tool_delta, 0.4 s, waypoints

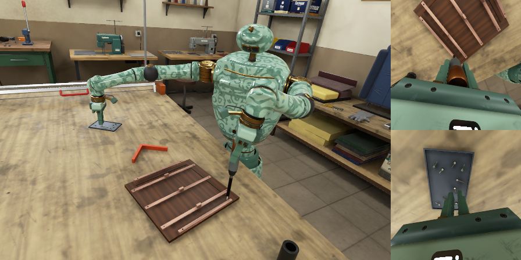R -468 566 1139, 0 100 0, 13 0 -99, 10. L 154 390 612, -20 98 5, 23 0 97, 30. Base. Camera 598, 4 45 89, 100 -8 0

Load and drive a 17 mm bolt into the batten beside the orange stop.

R500500500500500500501 L498501499500500500470 B500500500
